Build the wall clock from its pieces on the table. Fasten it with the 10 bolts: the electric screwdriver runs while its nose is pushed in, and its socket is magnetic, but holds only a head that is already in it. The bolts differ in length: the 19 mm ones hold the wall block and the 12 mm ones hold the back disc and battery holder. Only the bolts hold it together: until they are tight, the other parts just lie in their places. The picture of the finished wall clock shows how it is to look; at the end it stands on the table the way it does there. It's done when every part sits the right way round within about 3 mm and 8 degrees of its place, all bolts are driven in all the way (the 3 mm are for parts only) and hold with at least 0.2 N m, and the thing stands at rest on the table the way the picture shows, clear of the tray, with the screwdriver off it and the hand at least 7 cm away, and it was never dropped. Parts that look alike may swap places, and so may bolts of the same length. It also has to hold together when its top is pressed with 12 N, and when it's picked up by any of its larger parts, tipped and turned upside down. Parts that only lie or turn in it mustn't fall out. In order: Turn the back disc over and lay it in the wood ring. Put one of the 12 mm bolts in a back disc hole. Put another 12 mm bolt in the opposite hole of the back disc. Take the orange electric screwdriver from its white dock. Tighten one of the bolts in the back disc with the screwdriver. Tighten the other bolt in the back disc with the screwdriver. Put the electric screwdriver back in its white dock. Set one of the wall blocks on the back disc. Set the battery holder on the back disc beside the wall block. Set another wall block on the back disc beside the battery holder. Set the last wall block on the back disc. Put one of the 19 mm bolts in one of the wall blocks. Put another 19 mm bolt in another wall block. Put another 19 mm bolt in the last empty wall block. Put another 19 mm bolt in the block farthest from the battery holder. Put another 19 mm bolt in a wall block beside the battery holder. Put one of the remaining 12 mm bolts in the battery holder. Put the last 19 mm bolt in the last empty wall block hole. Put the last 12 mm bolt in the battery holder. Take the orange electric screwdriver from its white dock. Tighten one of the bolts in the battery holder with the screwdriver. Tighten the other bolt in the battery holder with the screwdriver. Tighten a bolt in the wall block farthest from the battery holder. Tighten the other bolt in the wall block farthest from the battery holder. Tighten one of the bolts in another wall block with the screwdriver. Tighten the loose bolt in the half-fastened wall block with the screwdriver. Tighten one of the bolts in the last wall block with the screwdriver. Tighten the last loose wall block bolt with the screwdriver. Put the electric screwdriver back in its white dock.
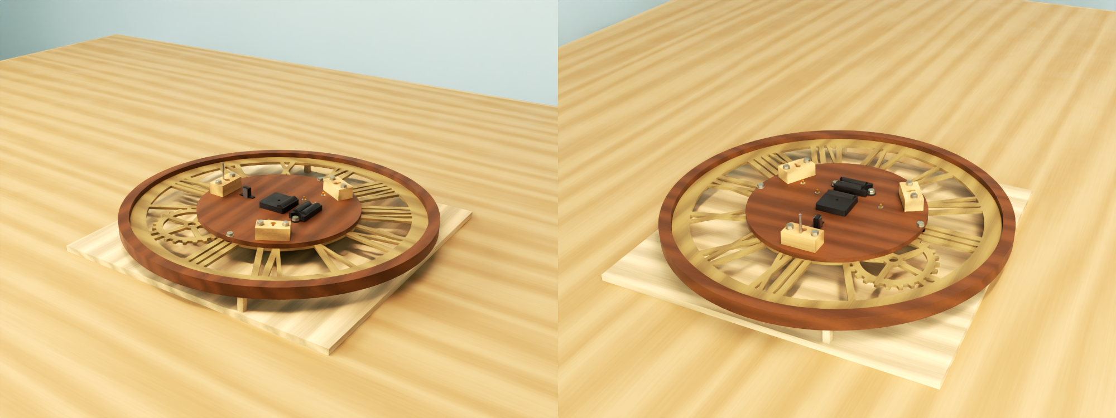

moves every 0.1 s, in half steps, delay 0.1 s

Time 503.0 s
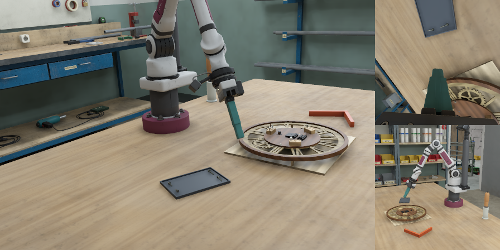C518 R529587478521589460493542590000

R480506489507524503500
R478508490507526503500
R476510488509528505500
R475514490512530504500
R475514490512532504500
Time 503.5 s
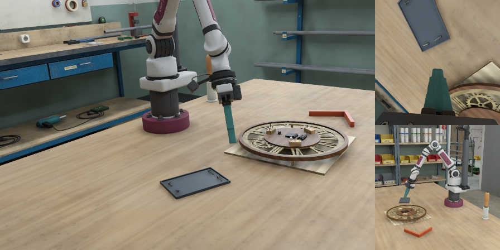C518 R523589475509592463512536592000

R476512491512532502500
R478512492513532500500
R478512492514532498500
R477512494514532498500
R478512495514532498500
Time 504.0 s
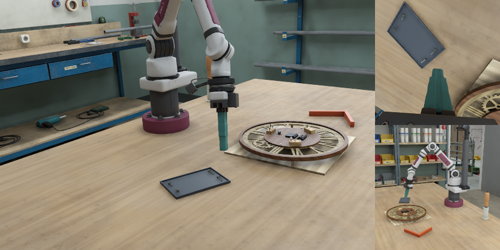C518 R517593473498596474539525589000

R478514495515532497500
R480516496515530494500
R480516496515530494500
R481516498515530494500
R483516496515528494500
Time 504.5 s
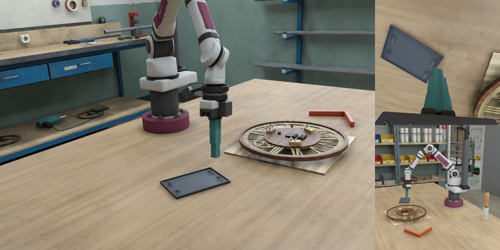C518 R511597472496599488563511577000

R485516496515526494500
R490516497511518496500
R494516498505510497500
R497510500501504498500
hold
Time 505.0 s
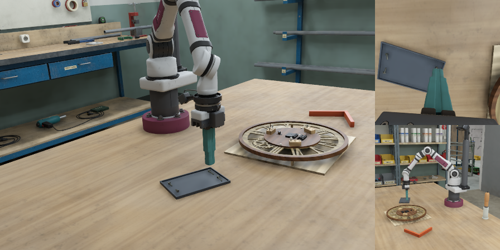C518 R508601471500600500577500564000

hold
hold
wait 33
R500504500
R500508500
R499510502
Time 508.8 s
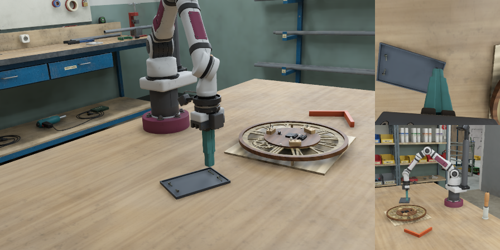C518 R508602471500600500577500563000

R499510502
R499510502
R500510500
R500508500
R500508500
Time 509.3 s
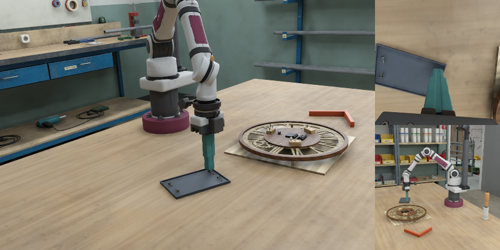C518 R508604472500600500577500563000

R500506500
R500500500
hold
hold
hold
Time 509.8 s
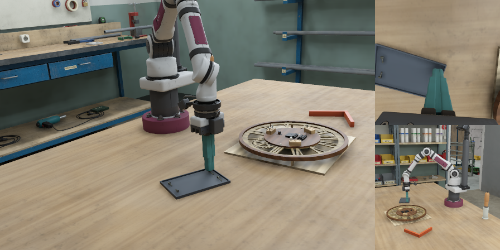C518 R508605472500600500577501563000

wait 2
R497500497
R494502495
R492502494
R492502494
R491502492
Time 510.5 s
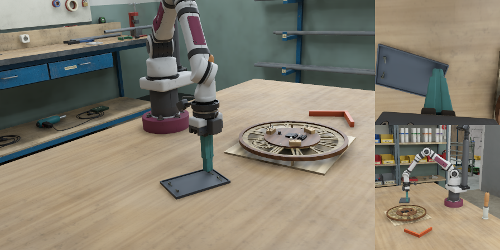C518 R506605471500600500577500563000

R491502492
hold
hold
hold
hold
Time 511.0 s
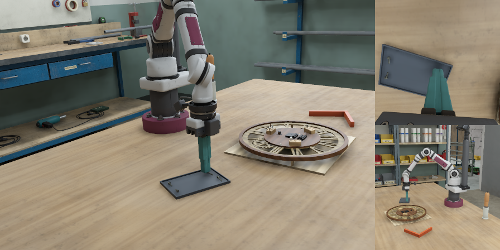C518 R505605469500600500577500563000

hold
hold
hold
hold
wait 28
R500494500
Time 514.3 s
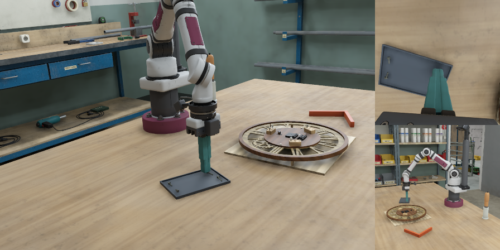C518 R505605469500600499577501563000

R500478500
R500470503497496497514
R499480507491490492511
R498500509489488488500
R499512507490490490500
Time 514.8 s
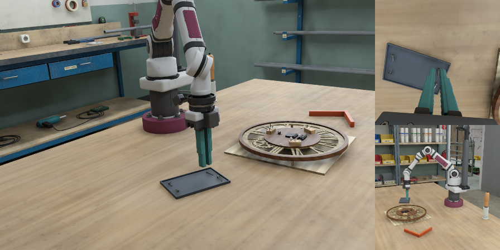C518 R505600470502600496575501566014

R499516504494494495500
hold
hold
hold
hold
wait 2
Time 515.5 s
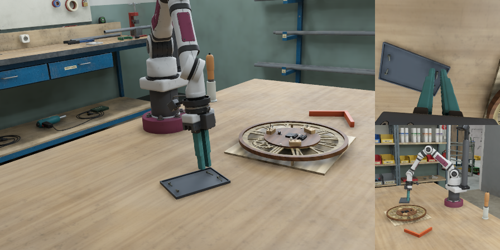C518 R505603471507599492572501569011

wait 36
R501502498
R501504498
R503506497
R503506497500502500500
R501506498
R500506500
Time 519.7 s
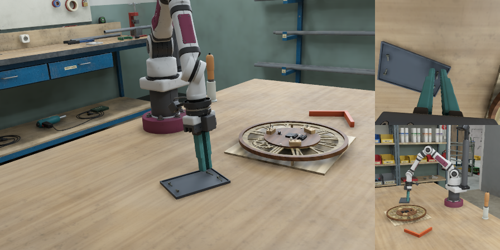C518 R505604471507599492573501569011

R500508500
R500508500
R500508500
R500508500
hold
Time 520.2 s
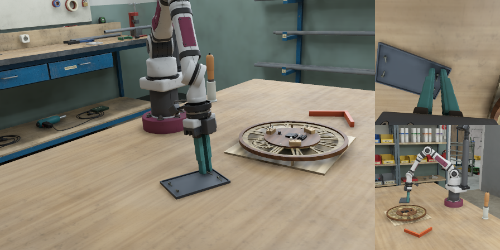C518 R505606471507599492573501569011

hold
hold
hold
hold
R500502500500500500489
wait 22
R503498500
R506482502501502498500
